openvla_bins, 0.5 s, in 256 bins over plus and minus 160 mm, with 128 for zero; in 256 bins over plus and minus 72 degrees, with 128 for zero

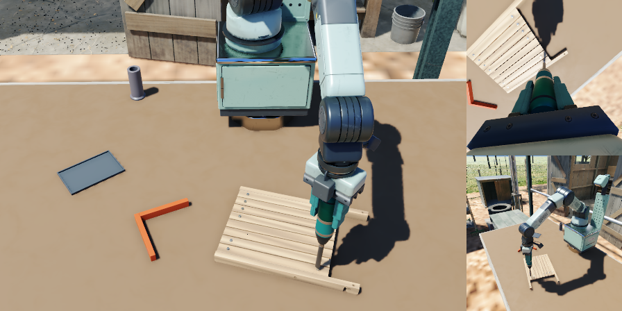R 176 109 943, 0 74 67, 76 44 -48, 37. Camera 915, 0 -74 -67

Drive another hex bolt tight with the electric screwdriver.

129 132 133 128 128 128 0
